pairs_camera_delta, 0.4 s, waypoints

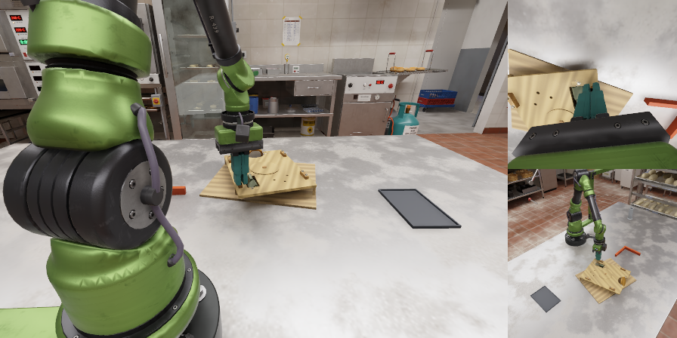R -31 21 546, 1 91 42, -94 15 -29, 5. Camera 314, -1 -90 -43

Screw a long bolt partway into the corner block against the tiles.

position x=+0 y=+1 z=+0 rotation rx=+0.0 ry=+4.7 rz=+2.3 grip=+14
